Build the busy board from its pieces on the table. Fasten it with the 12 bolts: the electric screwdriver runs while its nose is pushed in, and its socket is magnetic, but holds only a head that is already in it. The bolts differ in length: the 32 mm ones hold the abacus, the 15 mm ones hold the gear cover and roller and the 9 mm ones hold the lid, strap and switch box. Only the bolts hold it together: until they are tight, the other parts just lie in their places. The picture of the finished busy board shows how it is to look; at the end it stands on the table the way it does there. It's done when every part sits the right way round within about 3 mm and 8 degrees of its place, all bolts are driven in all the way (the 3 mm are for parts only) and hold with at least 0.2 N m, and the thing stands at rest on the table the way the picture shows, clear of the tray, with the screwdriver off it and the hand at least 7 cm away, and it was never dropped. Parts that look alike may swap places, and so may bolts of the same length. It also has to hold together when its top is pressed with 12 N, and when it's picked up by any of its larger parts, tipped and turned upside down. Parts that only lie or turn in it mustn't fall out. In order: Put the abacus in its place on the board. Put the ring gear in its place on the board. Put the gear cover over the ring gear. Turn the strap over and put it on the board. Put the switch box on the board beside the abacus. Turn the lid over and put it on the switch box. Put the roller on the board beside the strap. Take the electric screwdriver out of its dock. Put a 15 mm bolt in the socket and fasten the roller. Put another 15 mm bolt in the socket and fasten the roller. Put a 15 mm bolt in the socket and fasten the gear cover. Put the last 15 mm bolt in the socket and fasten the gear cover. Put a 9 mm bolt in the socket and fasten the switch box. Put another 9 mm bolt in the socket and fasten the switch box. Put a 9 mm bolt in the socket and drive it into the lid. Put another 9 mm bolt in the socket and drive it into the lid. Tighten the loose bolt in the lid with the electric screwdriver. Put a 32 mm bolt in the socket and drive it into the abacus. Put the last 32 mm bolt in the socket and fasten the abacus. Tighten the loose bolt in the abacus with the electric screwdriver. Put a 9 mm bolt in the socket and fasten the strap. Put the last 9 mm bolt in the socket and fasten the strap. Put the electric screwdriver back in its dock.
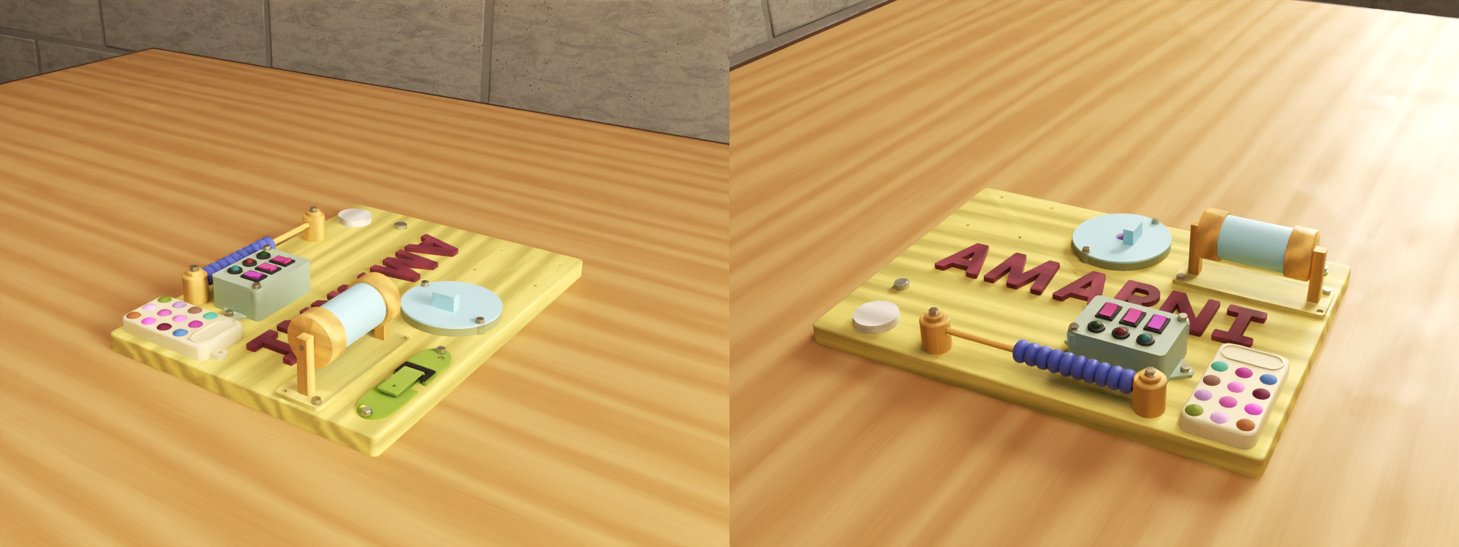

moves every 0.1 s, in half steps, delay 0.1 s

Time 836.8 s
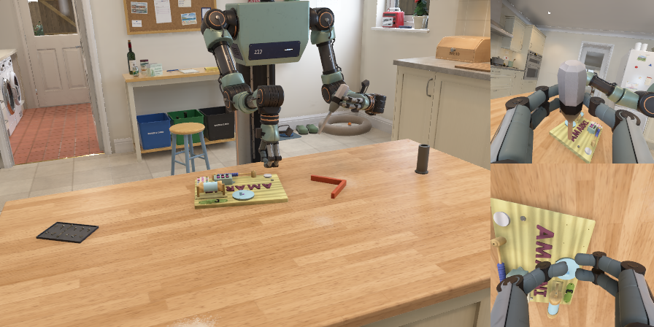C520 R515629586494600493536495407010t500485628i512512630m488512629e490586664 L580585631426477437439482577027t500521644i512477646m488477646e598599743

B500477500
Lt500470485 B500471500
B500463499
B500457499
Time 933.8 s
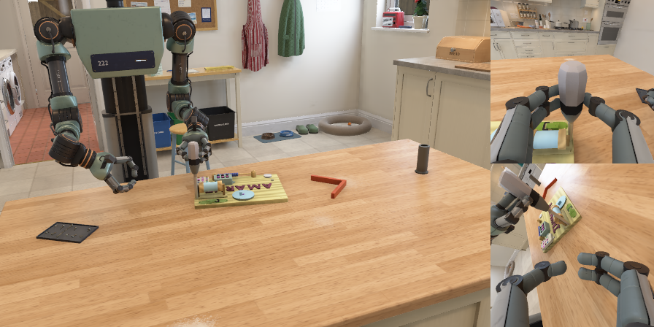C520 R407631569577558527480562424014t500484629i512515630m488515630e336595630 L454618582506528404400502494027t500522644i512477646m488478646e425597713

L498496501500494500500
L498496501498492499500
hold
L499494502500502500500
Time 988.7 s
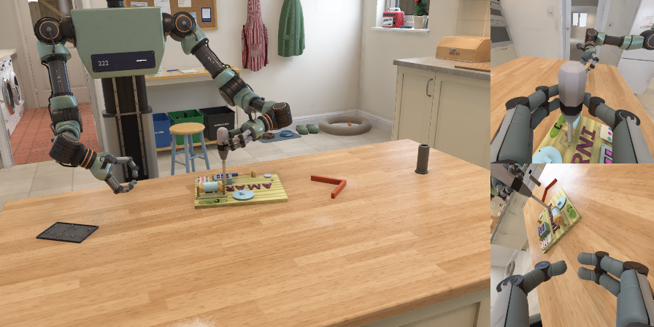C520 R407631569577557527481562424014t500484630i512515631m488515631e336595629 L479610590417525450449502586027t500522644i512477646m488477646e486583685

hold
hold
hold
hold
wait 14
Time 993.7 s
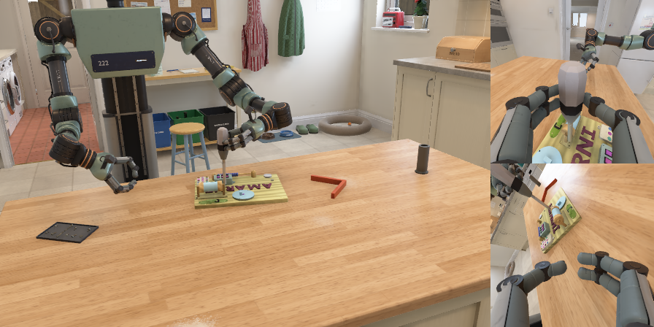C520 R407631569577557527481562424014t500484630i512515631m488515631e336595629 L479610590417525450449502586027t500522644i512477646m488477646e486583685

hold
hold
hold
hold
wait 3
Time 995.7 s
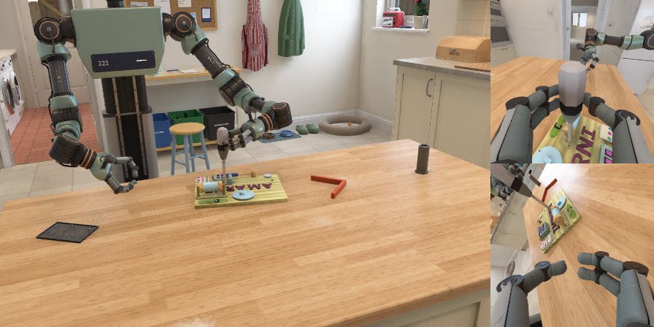C520 R407631569577557527481562424014t500484630i512515631m488515631e336595629 L479610590417525450449502586027t500522644i512477646m488477646e486583685

hold
hold
hold
hold
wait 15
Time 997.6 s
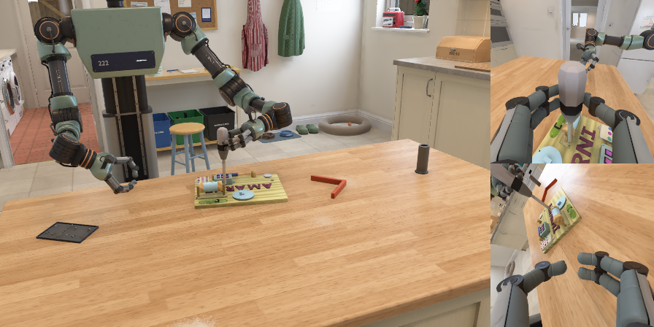C520 R407631569577557527481562424014t500484630i512515631m488515631e336595629 L479610590417525450449502586027t500522644i512477646m488477646e486583685

hold
hold
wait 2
L498498501
L498508501
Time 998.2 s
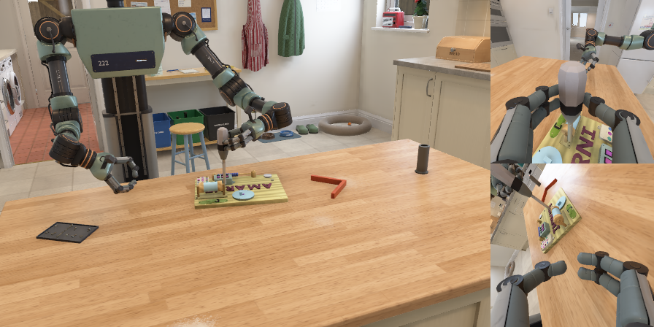C520 R407631569577557527481562424014t500484630i512515631m488515631e336595629 L479610590417525450449502586027t500522644i512477646m488477646e486583685

L498514501
L498510501
hold
hold
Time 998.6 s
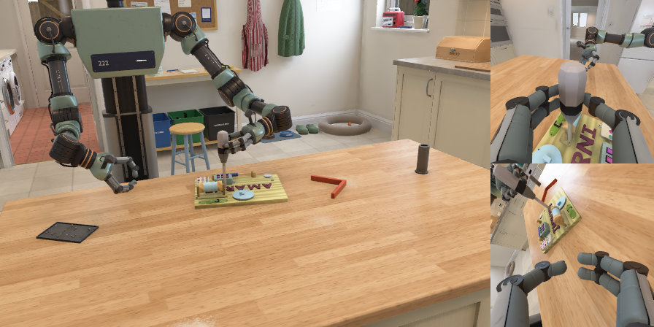C520 R407631569577557527481562424014t500484630i512515631m488515631e336595629 L479613590417525450449502586027t500522644i512477646m488477646e485584684

hold
hold
hold
hold
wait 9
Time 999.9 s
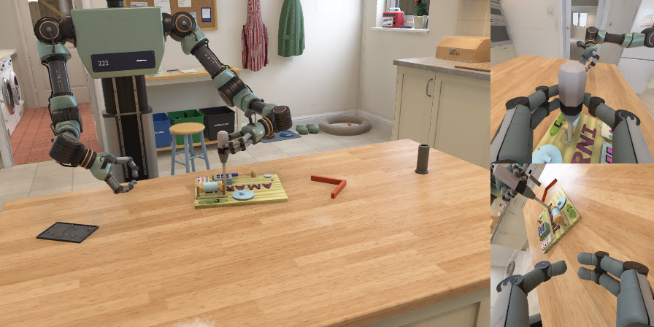C520 R407631569577557527481562424014t500484630i512515631m488515631e336595629 L479613590417525450449502586027t500522644i512477646m488477646e485584684

hold
hold
hold
hold
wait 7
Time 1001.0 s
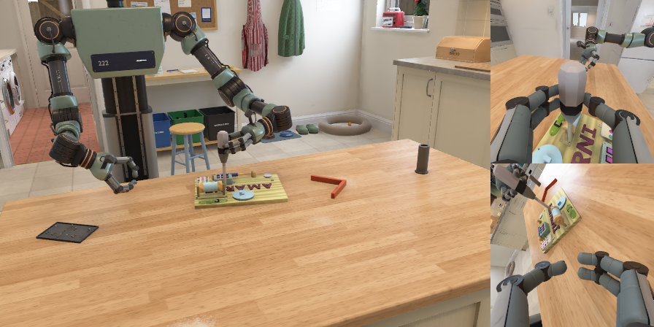C520 R407631569577557527481562424014t500484630i512515631m488515631e336595629 L479613590417525450449502586027t500522644i512477646m488477646e485584684

hold
hold
hold
hold
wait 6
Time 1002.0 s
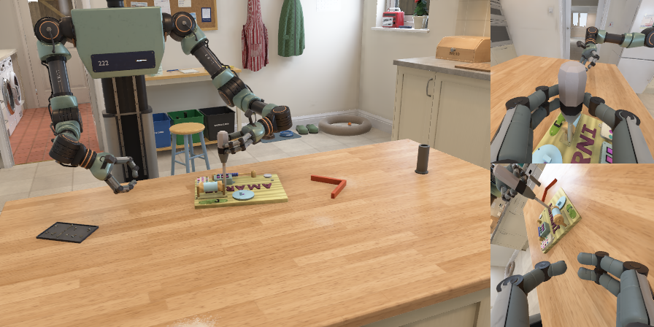C520 R407631569577557527481562424014t500484630i512515631m488515631e336595629 L479613590417525450449502586027t500522644i512477646m488477646e485584684

hold
hold
hold
hold
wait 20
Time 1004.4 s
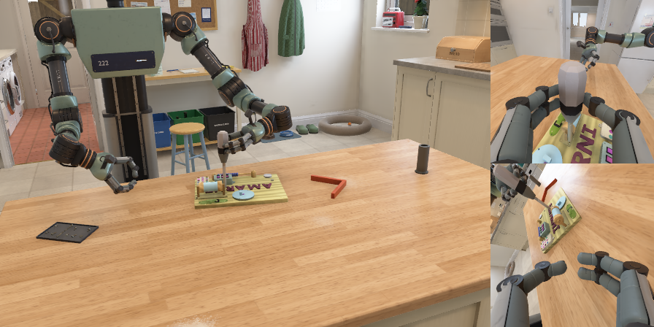C520 R407631569577557527481562424014t500484630i512515631m488515631e336595629 L479613590417525450449502586027t500522644i512477646m488477646e485584684

hold
hold
hold
hold
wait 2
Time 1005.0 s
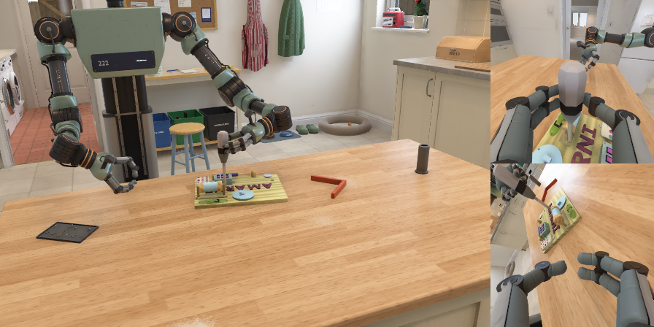C520 R407631569577557527481562424014t500484630i512515631m488515631e336595629 L479613590417525450449502586027t500522644i512477646m488477646e485584684

hold
hold
hold
hold
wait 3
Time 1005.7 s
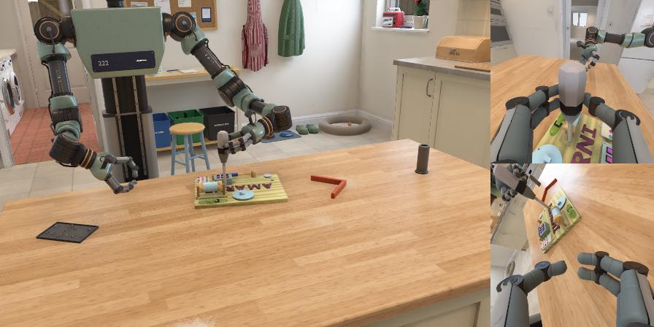C520 R407631569577557527481562424014t500484630i512515631m488515631e336595629 L479613590417525450449502586027t500522644i512477646m488477646e485584684

hold
hold
hold
hold
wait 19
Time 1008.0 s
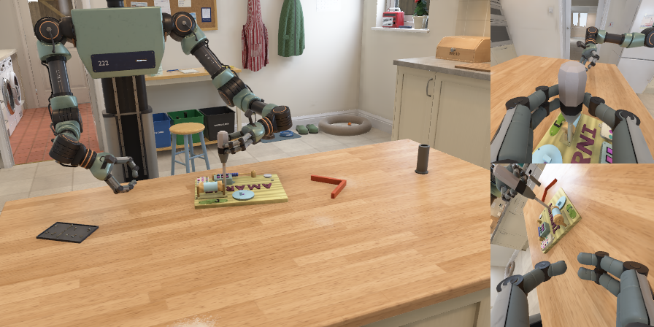C520 R407631569577557527481562424014t500484630i512515631m488515631e336595629 L479613590417525450449502586027t500522644i512477646m488477646e485584684

hold
hold
hold
hold
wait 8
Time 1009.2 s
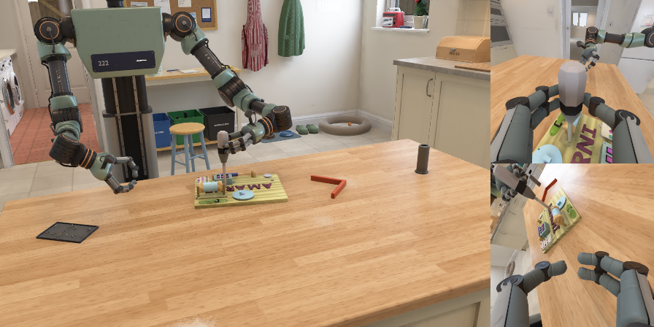C520 R407631569577557527481562424014t500484630i512515631m488515631e336595629 L479613590417525450449502586027t500522644i512477646m488477646e485584684

L499496502
L499498502
hold
L498500501
L498500501
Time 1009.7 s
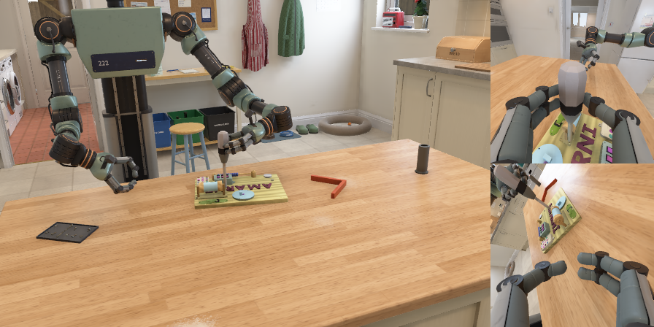C520 R407631569577557527481562424014t500484630i512515631m488515631e336595629 L479613590417525450449502586027t500522644i512477646m488477646e485584684

L498500501
L498500501
L498500501
L498500501
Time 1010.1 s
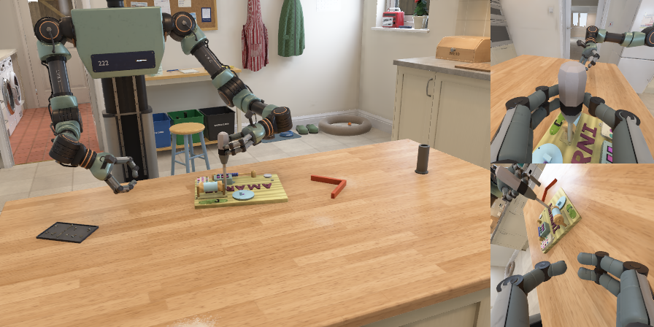C520 R407631569577557527481562424014t500484630i512515631m488515631e336595629 L479614590417525450449502586027t500522644i512477646m488477646e485584683

L498500501
L498500501
L498500501
hold
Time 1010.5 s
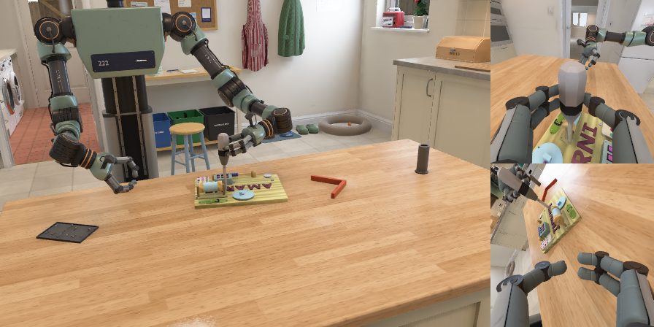C520 R407631569577557527481562424014t500484630i512515631m488515631e336595629 L479615590417525450449502586027t500522644i512477646m488477646e484584683

hold
hold
L497498503
L497502503
L498504501
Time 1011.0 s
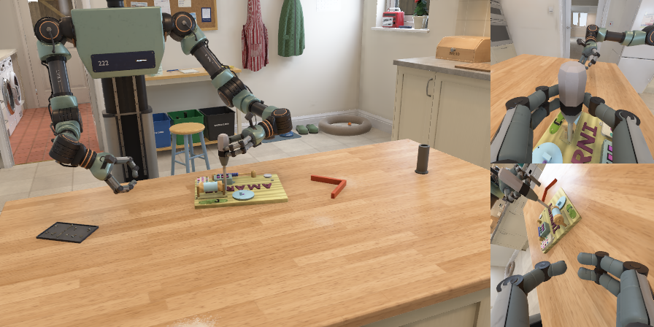C520 R407631569577557527481562424014t500484630i512515631m488515631e336595629 L479615590417525450449502586027t500522644i512477646m488477646e484584683

L498504501
L498504501
L498502501
L498502501
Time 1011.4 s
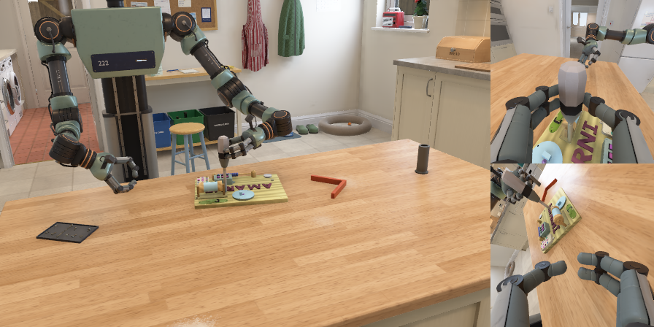C520 R407631569577557527481562424014t500484630i512515631m488515631e336595629 L479617590417525450449502586027t500522644i512477646m488477646e484584682

L498496501
hold
hold
hold
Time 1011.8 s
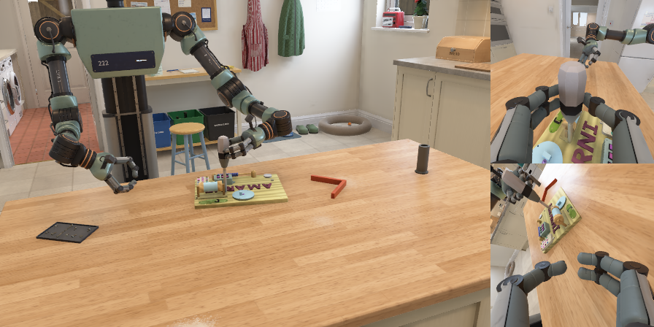C520 R407631569577557527481562424014t500484630i512515631m488515631e336595629 L479617590417525450449502586027t500522644i512477646m488477646e484584682

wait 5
L498498501
L498500501
L498504501
hold
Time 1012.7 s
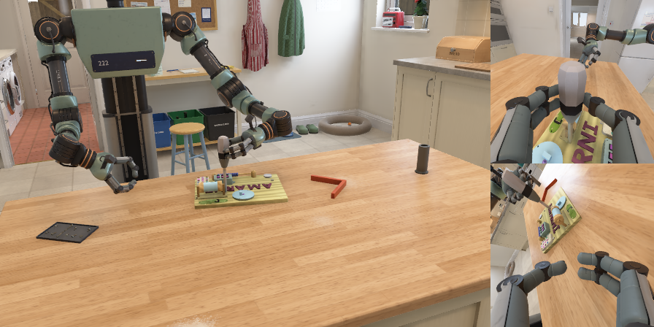C520 R407631569577557527481562424014t500484630i512515631m488515631e336595629 L479617590417525450449502586027t500522644i512477646m488477646e484584682

L497504503
L499504502
L499506502
hold
hold
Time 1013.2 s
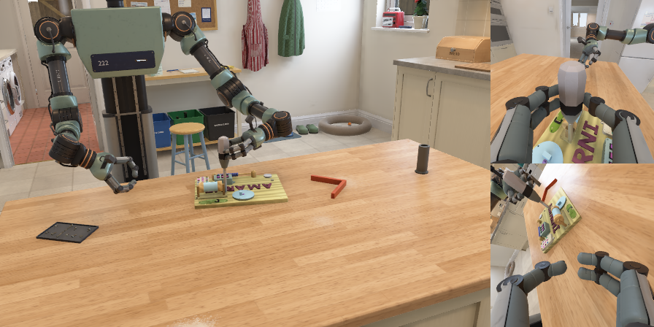C520 R407631569577557527481562424014t500484630i512515631m488515631e336595629 L479617590417525450449502586027t500522644i512477646m488477646e484584681

L497504503
hold
hold
L499506502
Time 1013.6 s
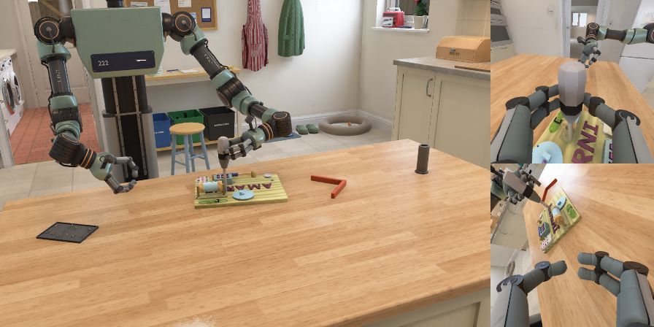C520 R407631569577557527481562424014t500484630i512515631m488515631e336595629 L479618590417525450449502586027t500522644i512477646m488477646e484584681

hold
hold
hold
L497506503
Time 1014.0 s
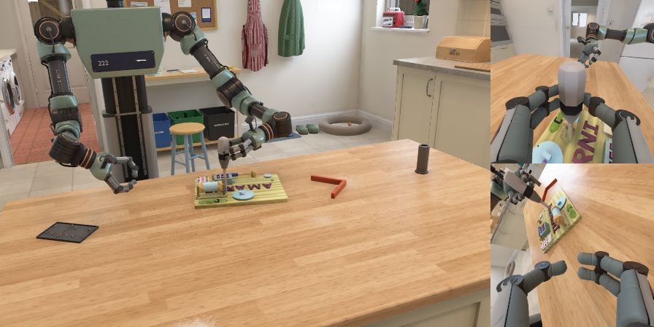C520 R407631569577557527481562424014t500484630i512515631m488515631e336595629 L479618590417525450449502586027t500522644i512477646m488477646e484584681

hold
hold
hold
L499506504
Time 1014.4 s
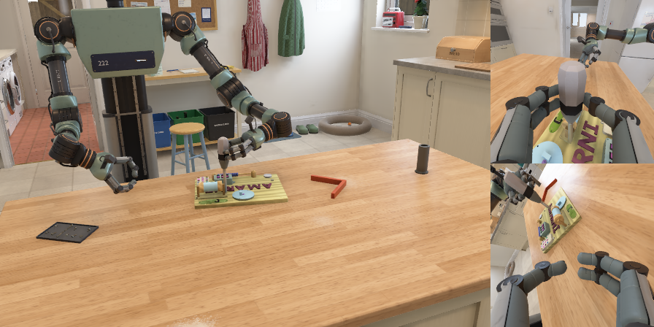C520 R407631569577557527481562424014t500484630i512515631m488515631e336595629 L479618590417525450449502586027t500522644i512477646m488477646e483584681

hold
hold
L499506502
hold
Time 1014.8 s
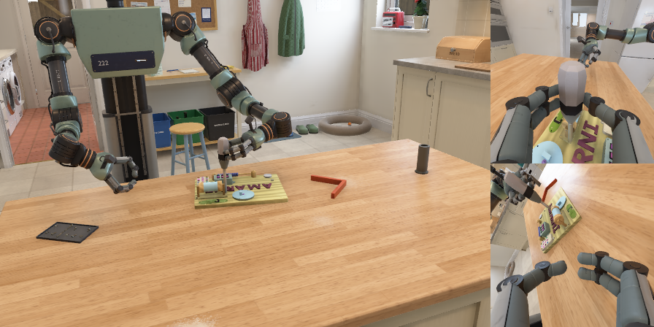C520 R407631569577557527481562424014t500484630i512515631m488515631e336595629 L479618590417525450449502586027t500522644i512477646m488477646e483584681

hold
L499506504
hold
hold
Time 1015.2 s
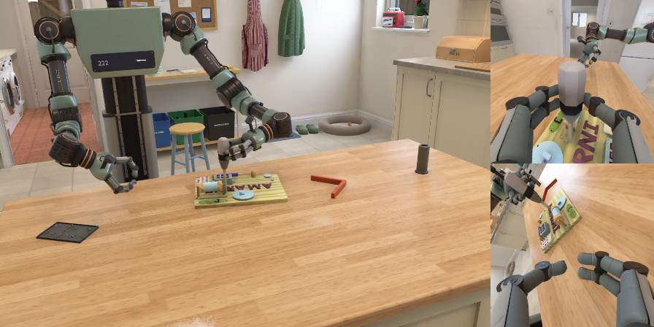C520 R407631569577557527481562424014t500484630i512515631m488515631e336595629 L479618590417524450449502586027t500522644i512477646m488477646e483584681

hold
hold
L499506504
hold
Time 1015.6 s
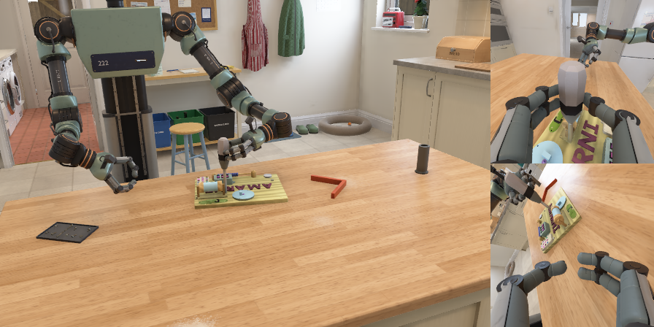C520 R407631569577557527481562424014t500484630i512515631m488515631e336595629 L479618590417524450449502586027t500522644i512477646m488477646e483584681

hold
L499506502
hold
L497506503
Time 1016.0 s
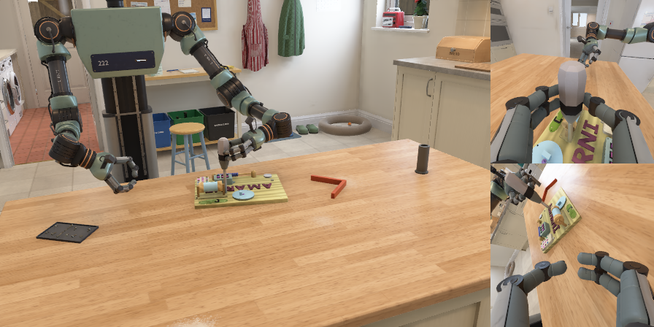C520 R407631569577557527481562424014t500484630i512515631m488515631e336595629 L479618590417524450449502586027t500522644i512477646m488477646e483584681

L497506503
hold
L499506502
hold
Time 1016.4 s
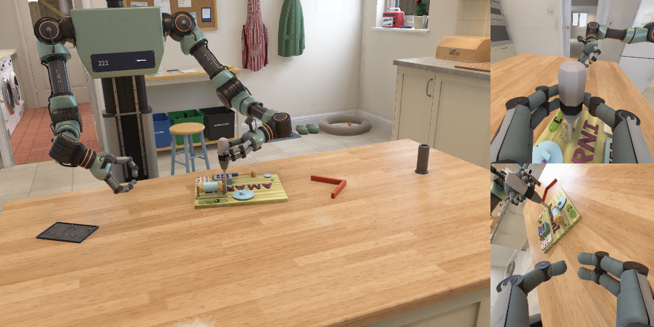C520 R407631569577557527481562424014t500484630i512515631m488515631e336595629 L479619590417524450449502586027t500522644i512477646m488477646e483584681

hold
L499506504
hold
hold
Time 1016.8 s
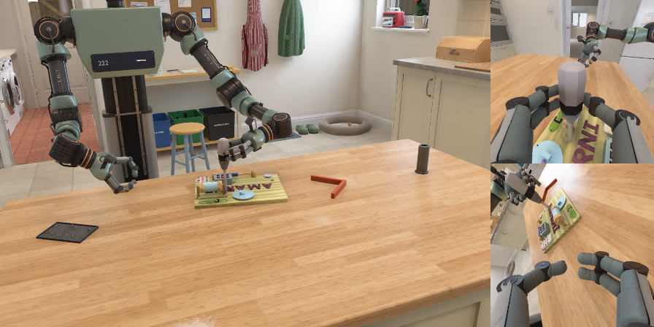C520 R407631569577557527481562424014t500484630i512515631m488515631e336595629 L479619590417524450449502586027t500522644i512477646m488477646e483584681

hold
L499506502
hold
L497506503
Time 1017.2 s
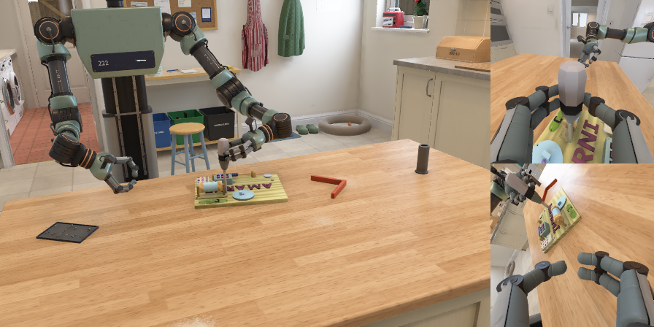C520 R407631569577557527481562424014t500484630i512515631m488515631e336595629 L479619590417524450449502586027t500522644i512477646m488477646e483584681

hold
hold
L499506502
hold
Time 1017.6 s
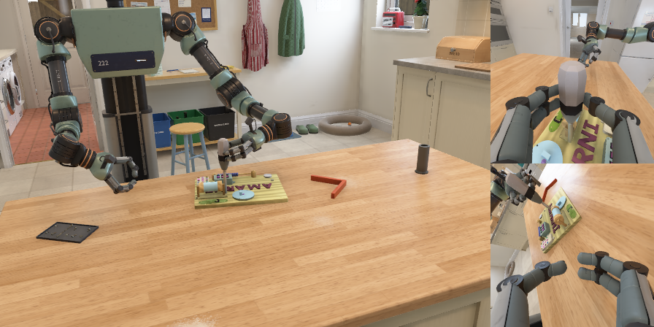C520 R407631569577557527481562424014t500484630i512515631m488515631e336595629 L479619590417524450449502586027t500522644i512477646m488477646e483584681

hold
L499506504
hold
hold
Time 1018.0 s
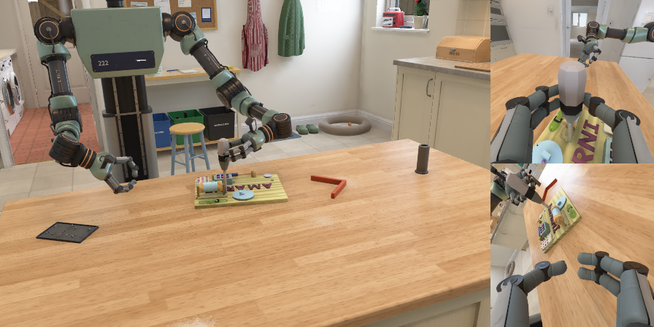C520 R407631569577557527481562424014t500484630i512515631m488515631e336595629 L479619590417524450449502586027t500522644i512477646m488477646e483584681

L499506502
hold
hold
Lt500469484
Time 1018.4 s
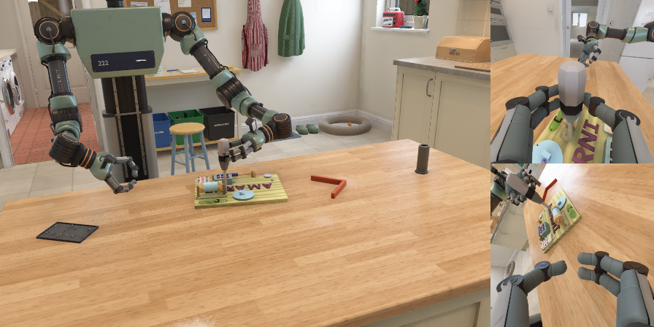C520 R407631569577557527481562424014t500484630i512515631m488515631e336595629 L479619590417524450449502586027t500522644i512477646m488478646e483584680

L499506504i500524491m500522492
Lt500467483m500523491
Lt500468484i500526490m500525490
Lt500469484
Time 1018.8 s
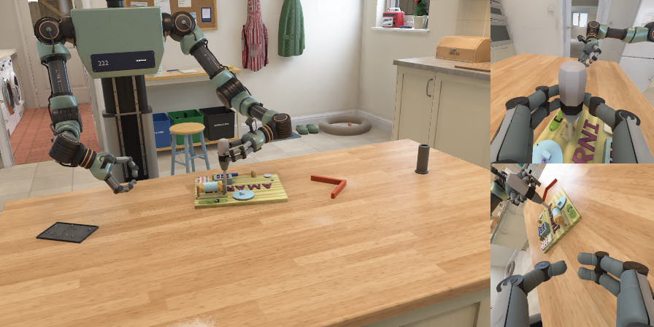C520 R407631569577557527481562424014t500484630i512515631m488515631e336595629 L479619590417524450449502586027t500522644i512477646m488478646e483584680

hold
hold
hold
hold
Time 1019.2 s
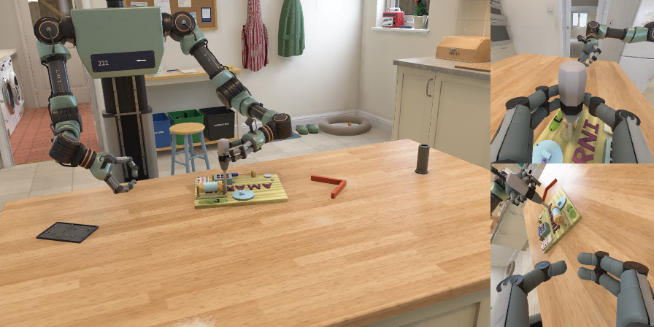C520 R407631569577557527481562424014t500484630i512515631m488515631e336595629 L479619590417524450449502586027t500522644i512477646m488478646e483584680

hold
hold
L497502503501496498500
L497498503501492498500
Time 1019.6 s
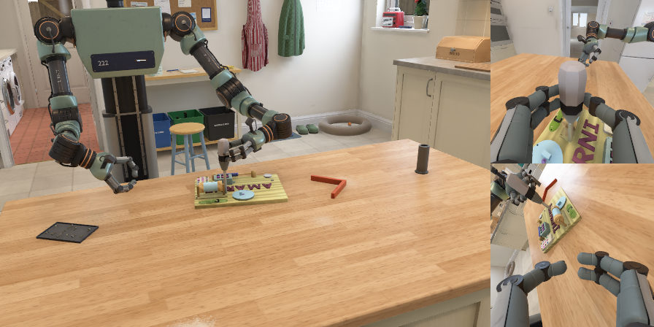C520 R407631569577557527481562424014t500484630i512515631m488515631e336595629 L479619590417524450449502586027t500522644i512477646m488478646e483584680

L498498506500490500500
L499496504502490501500
L497496503502490501500
L497498503500492500500
